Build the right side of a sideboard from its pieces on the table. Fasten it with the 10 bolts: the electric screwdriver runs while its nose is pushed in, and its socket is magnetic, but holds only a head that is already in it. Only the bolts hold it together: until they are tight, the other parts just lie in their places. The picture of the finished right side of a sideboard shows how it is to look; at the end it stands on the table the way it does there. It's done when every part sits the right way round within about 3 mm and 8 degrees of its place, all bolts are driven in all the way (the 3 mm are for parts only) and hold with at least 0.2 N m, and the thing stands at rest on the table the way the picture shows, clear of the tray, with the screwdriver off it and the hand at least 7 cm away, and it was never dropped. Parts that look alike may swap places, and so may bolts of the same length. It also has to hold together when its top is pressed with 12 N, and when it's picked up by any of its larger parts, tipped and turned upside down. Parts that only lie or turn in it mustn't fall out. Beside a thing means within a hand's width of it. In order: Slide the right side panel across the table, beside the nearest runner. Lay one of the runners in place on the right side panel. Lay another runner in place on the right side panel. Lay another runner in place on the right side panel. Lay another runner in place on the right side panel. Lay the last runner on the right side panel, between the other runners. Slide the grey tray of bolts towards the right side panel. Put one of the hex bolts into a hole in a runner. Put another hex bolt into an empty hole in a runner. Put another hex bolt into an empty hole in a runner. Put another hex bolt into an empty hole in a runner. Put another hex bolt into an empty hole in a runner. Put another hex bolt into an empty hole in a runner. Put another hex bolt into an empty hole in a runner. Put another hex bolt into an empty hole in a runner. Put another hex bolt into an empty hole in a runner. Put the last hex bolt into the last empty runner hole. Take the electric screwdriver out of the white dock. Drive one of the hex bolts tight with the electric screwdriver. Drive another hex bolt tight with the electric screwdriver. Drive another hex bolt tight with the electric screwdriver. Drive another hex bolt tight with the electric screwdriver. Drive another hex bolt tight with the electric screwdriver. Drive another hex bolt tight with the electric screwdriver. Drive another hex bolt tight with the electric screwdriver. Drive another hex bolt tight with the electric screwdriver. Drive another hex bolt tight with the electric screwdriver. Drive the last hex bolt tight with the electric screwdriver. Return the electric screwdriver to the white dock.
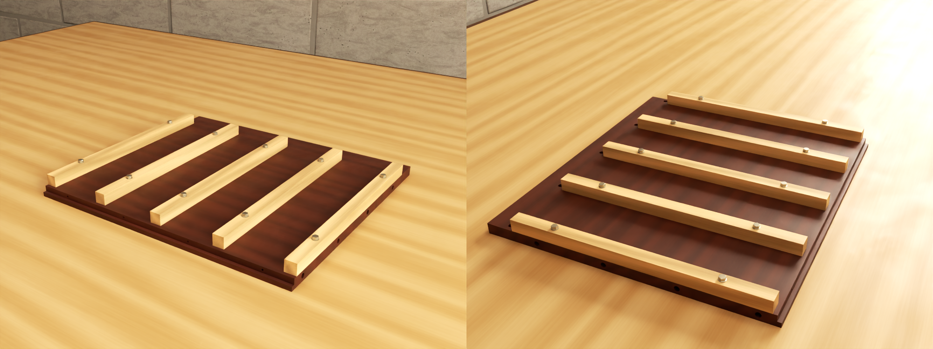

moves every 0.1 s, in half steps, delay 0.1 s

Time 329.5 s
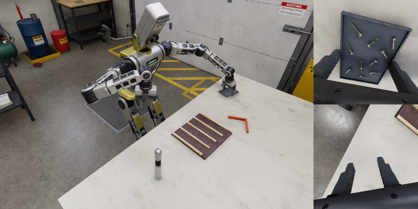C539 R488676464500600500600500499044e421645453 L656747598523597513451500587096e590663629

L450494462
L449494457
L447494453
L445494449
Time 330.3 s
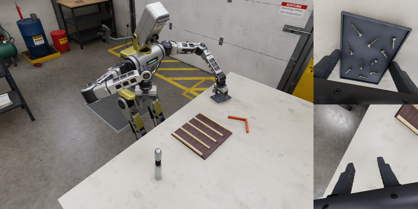C539 R488676464500600500600500499044e421645453 L633747578523596513451500587096e590662628

L447496453
L447496453
L449496454
L451494458
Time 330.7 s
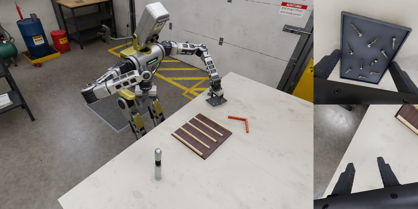C539 R488676464500600500600500499044e421645453 L623747568523596513451500587096e591663624

L453494462e506500473
L455494463
L460494469
L465492472
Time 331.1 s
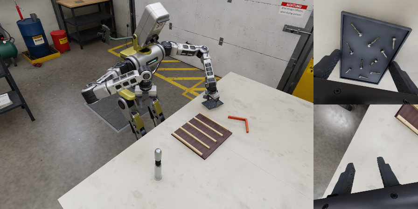C539 R488676464500600500600500499044e421645453 L613747559524596513451501587096e592664618

L472494477
L477496480
L484498487
L491498492
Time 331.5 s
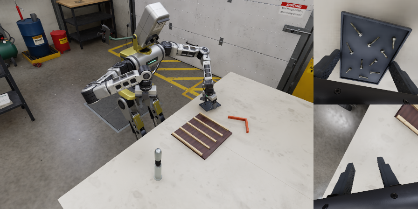C539 R488676464500600500600500499044e421645453 L608747555523596513451500587096e592665615

L495500497
L497502498
L497504501
L499502502
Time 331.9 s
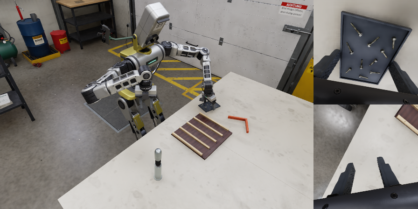C539 R488676464500600500600500499044e421645453 L607749554523596512451501587096e592666613

L499504502500500500514
hold
hold
hold
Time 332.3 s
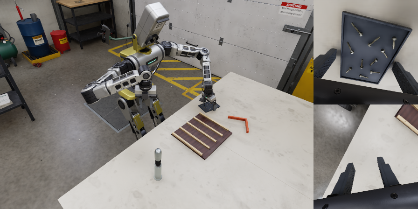C539 R488676464500600500600500499044e421645453 L607749554523596512451501587110e592666613

hold
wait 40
L500498500
L501484498
L502464497
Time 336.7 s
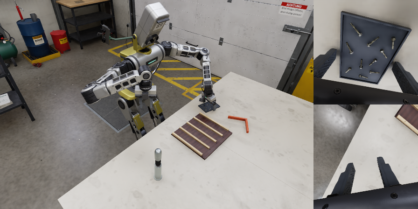C539 R488676464500600500600500499044e421645453 L607749555523596513451500587110e592666613

L501444496499498502500
L496434495494494508500
L491446492480484523500
L488464490467472538500
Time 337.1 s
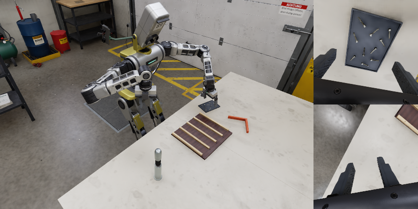C539 R488676464500600500600500499044e421645453 L606737553518598509448502586110e593662616

L486472488466468545500
L486474488471472541500
L489480491480480530500e495494523
L494488494488488521500
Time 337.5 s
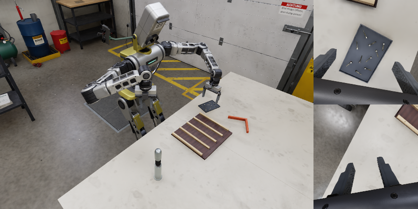C539 R488676464500600500600500499044e421645453 L604731551489598487430502572110e591661626

L498494496493494510500
L500500500498498503500
L499500502
hold
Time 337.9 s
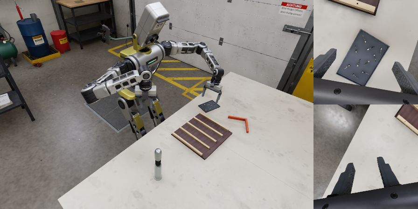C539 R488676464500600500600500499044e421645453 L603729550483597482427500569110e590660627

hold
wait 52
L500500500501504496460
L501502503502510487460
L502504508508518474460
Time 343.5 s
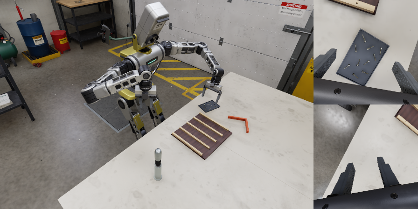C539 R488676464500600500600500499044e421645453 L603729551484597482428501570110e590660627

L506506513512530460460
L507506514517540449460
L508506517524544446460
L507506514529544445500
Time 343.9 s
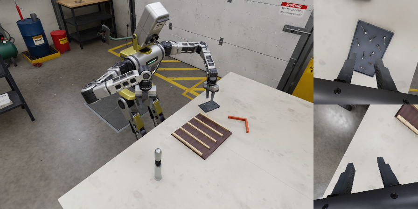C539 R488676464500600500600500499044e421645453 L604731554514599494451512586015e591659626

L508508513534542448500
L507514512531534456500
L502532511520522473500
L496546509510510488500
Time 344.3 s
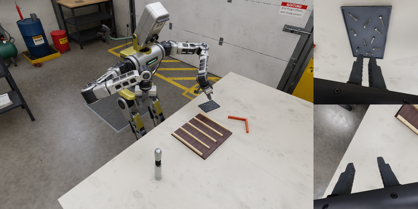C539 R488676464500600500600500499044e421645453 L606732556545589506479504598012e592660620

L497546505
L499534502501500498500
hold
L500504500
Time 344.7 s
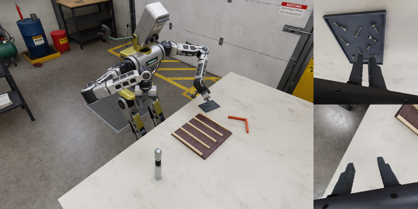C539 R488676464500600500600500499044e421645453 L605741557551586509483500599012e592664617

L500500500
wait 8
L500502500
L502512501e501498496
L501520503
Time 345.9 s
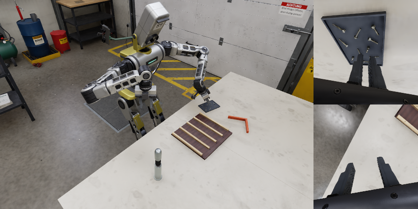C539 R488676464500600500600500499044e421645453 L605742557551586509483500599012e592665617

L502520501
L502520501
L500514500
L498510499
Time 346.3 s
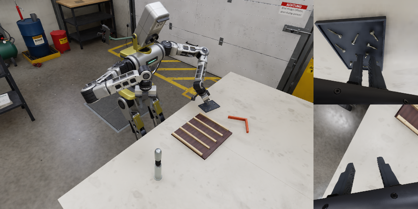C539 R488676464500600500600500499044e421644453 L606746558551586509483500599012e592666615

L500508500
L500506500
L500504500
hold
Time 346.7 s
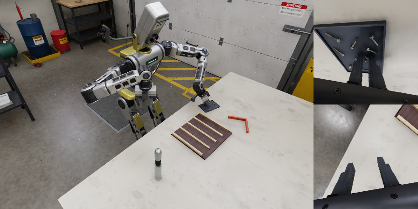C539 R488676464500600500600500499044e421644453 L606748558551586509483500599012e592666615

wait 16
L500504500499500502488
hold
hold
hold
